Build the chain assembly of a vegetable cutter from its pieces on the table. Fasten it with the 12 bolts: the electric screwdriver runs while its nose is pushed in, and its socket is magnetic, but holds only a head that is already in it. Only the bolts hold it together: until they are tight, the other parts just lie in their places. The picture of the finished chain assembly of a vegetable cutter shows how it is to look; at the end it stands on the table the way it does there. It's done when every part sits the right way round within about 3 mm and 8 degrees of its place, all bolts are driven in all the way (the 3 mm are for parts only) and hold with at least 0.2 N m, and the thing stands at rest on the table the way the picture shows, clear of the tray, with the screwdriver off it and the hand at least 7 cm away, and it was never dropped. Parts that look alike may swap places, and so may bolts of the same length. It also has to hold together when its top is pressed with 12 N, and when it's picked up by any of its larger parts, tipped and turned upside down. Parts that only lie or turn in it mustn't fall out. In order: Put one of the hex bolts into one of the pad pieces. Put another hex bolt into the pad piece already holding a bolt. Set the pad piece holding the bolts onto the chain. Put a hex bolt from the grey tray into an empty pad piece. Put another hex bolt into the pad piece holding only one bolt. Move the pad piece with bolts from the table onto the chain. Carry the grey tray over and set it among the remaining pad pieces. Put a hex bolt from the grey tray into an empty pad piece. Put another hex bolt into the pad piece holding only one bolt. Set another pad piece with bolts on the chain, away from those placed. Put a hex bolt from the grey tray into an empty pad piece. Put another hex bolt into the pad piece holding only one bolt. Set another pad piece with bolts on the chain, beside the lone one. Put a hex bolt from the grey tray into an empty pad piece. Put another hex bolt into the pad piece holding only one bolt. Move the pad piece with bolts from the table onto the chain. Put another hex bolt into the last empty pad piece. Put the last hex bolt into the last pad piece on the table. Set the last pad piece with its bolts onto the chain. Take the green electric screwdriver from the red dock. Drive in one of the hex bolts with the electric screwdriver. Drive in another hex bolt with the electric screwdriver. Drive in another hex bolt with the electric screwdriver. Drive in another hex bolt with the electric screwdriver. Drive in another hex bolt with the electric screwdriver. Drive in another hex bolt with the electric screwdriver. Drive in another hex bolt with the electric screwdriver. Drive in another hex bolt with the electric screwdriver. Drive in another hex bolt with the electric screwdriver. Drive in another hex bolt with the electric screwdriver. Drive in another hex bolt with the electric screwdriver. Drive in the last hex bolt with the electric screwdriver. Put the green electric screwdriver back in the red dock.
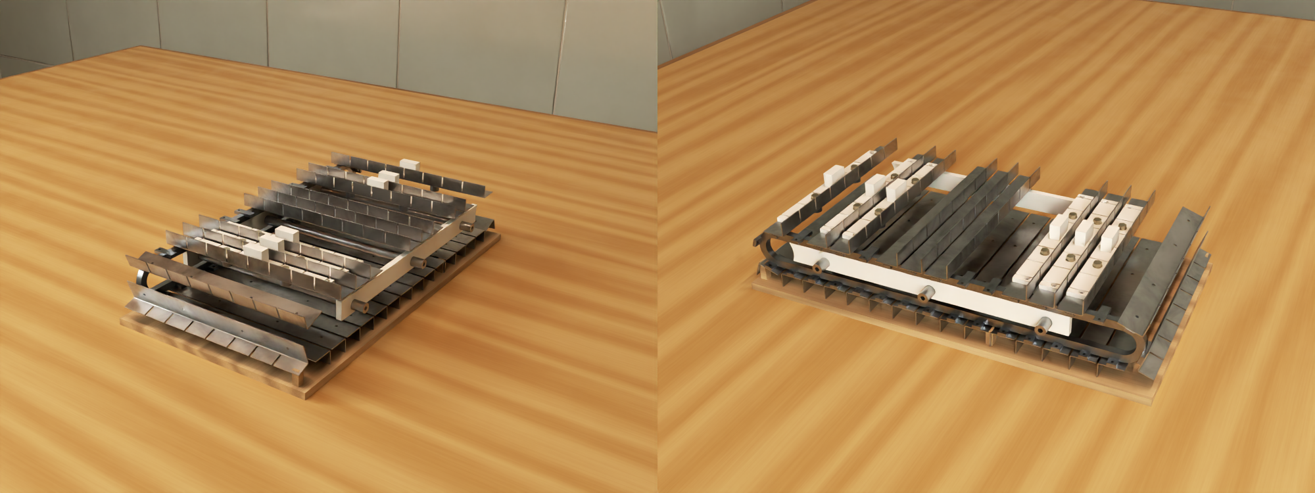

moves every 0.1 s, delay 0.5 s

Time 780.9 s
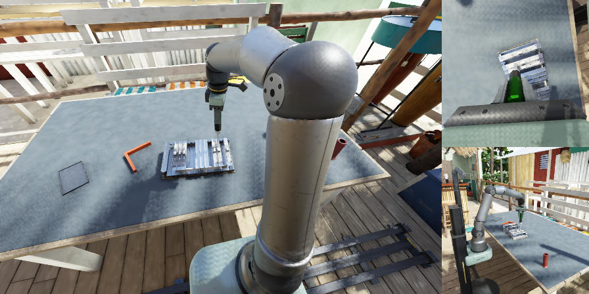C547 R495602382499600500488500401027e524523298

hold
hold
hold
hold
hold
hold
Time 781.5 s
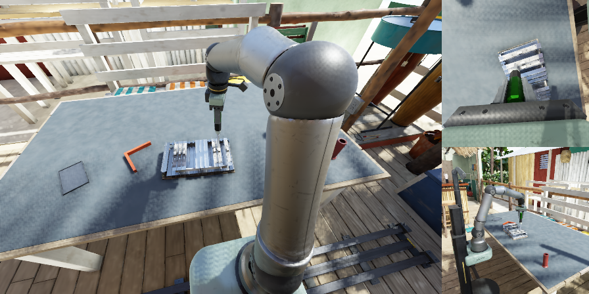C547 R495602382499600500488500401027e524523298

hold
hold
hold
hold
hold
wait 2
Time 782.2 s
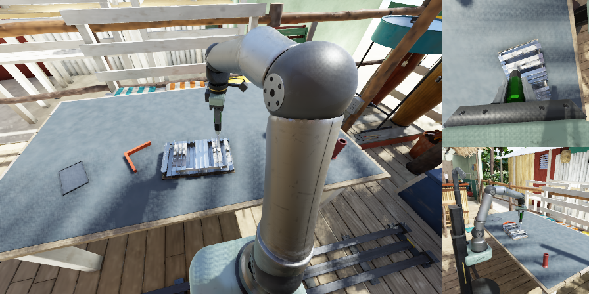C547 R495602382499600500488500401027e524523298

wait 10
R500504500
R500500500
R500495500
R498488500
R496480500
R487483500
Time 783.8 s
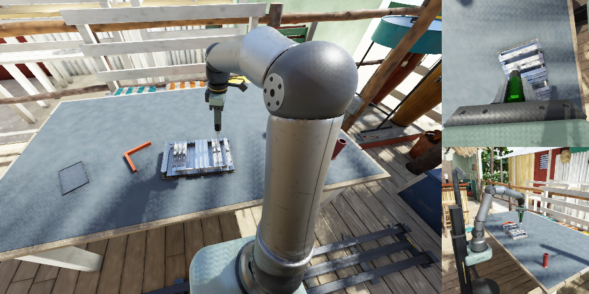C547 R495602382499600500488500401027e524523298

R480494500
R483503500
R492506499
R497505500
hold
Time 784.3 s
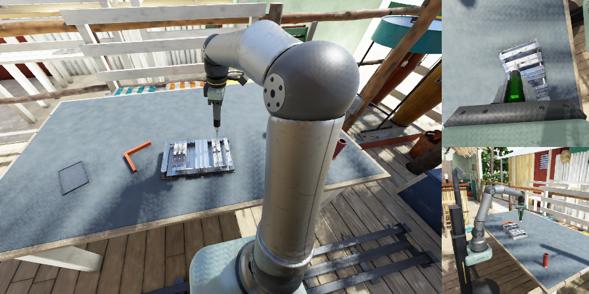C547 R494596382499600500488500401027e524523298

hold
hold
hold
hold
hold
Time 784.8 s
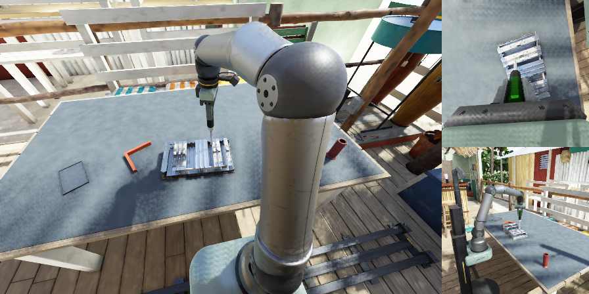C547 R487598381499600500488500401027e522524299

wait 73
R501499500
R504500499
R509502499
R507502499
R502502499
R500502499
R500502499
R500503500
R500503500
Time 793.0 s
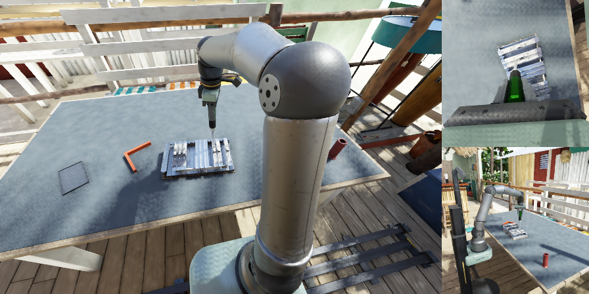C547 R490599381499600500488500401027e523523298

R501504500
R501505500
R500505500
R500506500
hold
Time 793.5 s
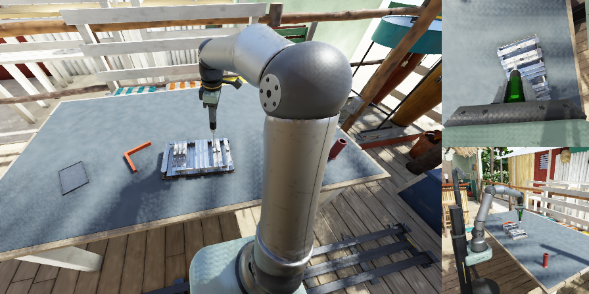C547 R490600381499600500488500401027e523523299

R501505501
hold
hold
R500503500
hold
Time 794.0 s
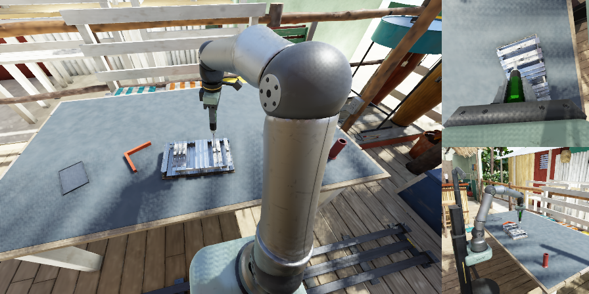C547 R490601381499600500488500401027e523523299

R500504500
hold
hold
hold
R500503501
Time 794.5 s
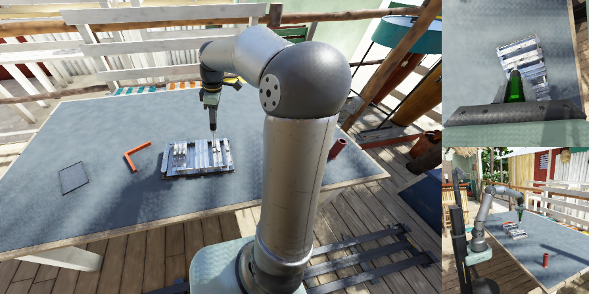C547 R490601381499600500488500401027e523523299

hold
R500504501
R500504500
hold
hold
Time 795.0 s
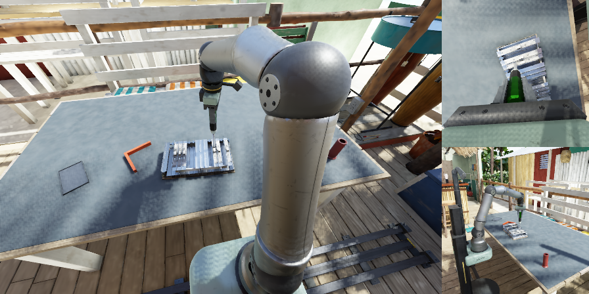C547 R490601381499600500488500401027e523523299

hold
hold
R500504500
hold
R500504500
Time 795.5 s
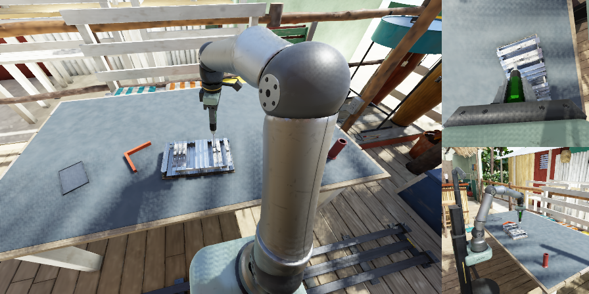C547 R490602381499600500488500401027e523524299

hold
hold
hold
R500504501
hold
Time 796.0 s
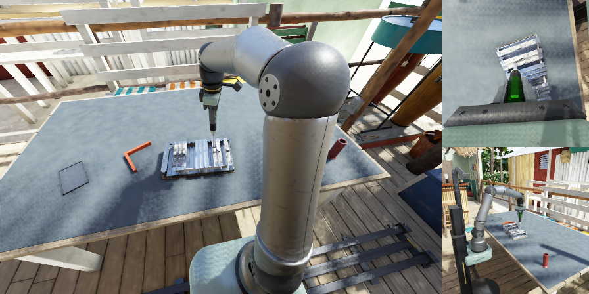C547 R490602381499600500488500401027e523524299

hold
hold
R500504501
hold
hold
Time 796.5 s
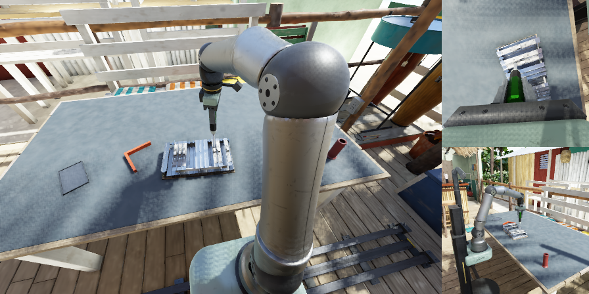C547 R490602381499600500488500401027e523524299

hold
hold
hold
hold
hold
hold
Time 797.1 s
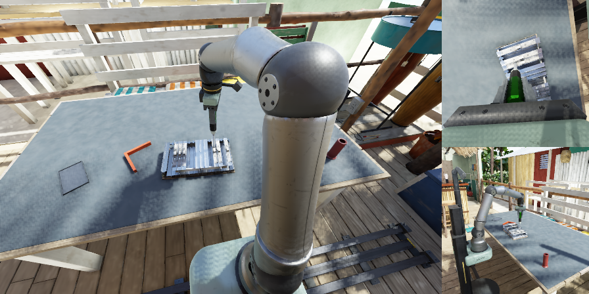C547 R490602381499600500488500401027e522524300

hold
R500502500
R501498501
R500493501
R499488500
R493483499
R483487497
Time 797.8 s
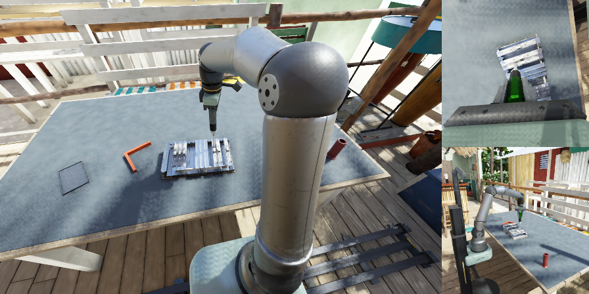C547 R490602381499600500488500401027e522524300

R472494497
R462497496
R455499497
R453501496
R455502496
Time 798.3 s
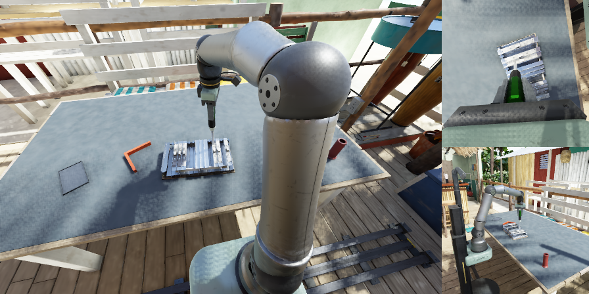C547 R486596381499600500488500401027e522523299

R461503496
R470503497
R481502497
R489502498
hold
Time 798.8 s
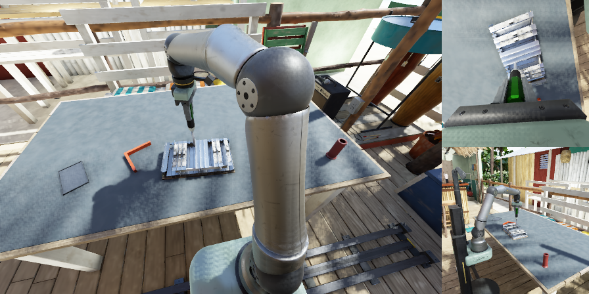C547 R463596379500600500488500401027e514527305

hold
hold
hold
hold
hold
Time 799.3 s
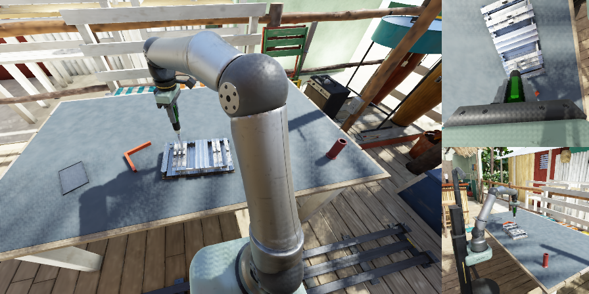C547 R453598377499600500488500401027e510529307

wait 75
R504500500
R508502500
R507502500
R503502500
hold
R500501500
R500502500
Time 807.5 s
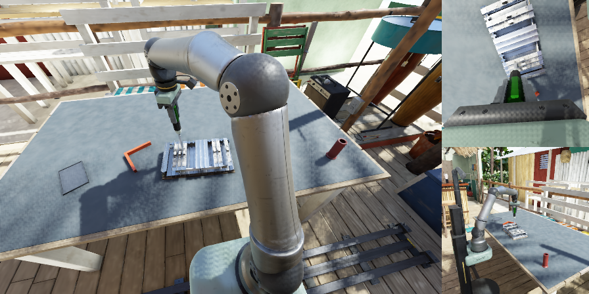C547 R454598377499600500488500401027e510529307

R500503499
R500503499
R500503500
R500504500
R500505500
